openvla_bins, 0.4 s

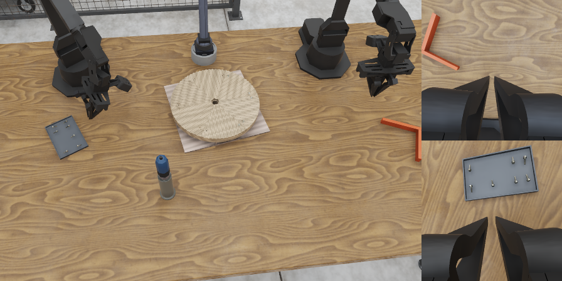R -390 -82 1139, -31 73 61, -51 -67 54, 10. L 488 -145 1046, -1 62 78, -99 8 -7, 6. Camera 1744, 2 -55 -84

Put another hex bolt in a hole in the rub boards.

75 131 147 129 99 142 39 128 128 128 128 128 128 24
